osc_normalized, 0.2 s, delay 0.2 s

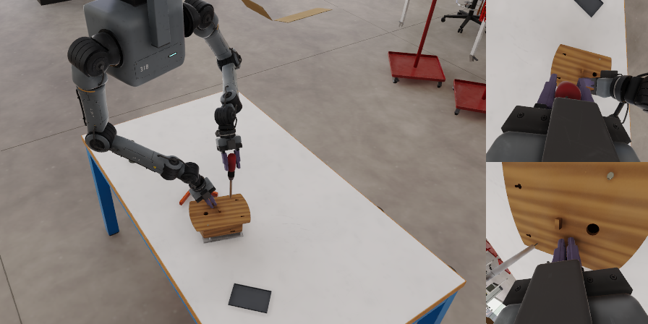R 304 29 877, 23 34 -91, -31 -86 -40, 7. L 342 113 1051, 42 -25 -87, -53 -85 -1, 39. Base. Camera 1274 -980 2277, -48 60 -64, 77 64 3

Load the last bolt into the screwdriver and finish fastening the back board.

[0.000, 0.000, 0.000, 0.000, 0.000, 0.000, 0.81, 0.001, -0.001, -0.016, 0.000, 0.000, 0.000, 0.99, 0.000, 0.000, 0.000]
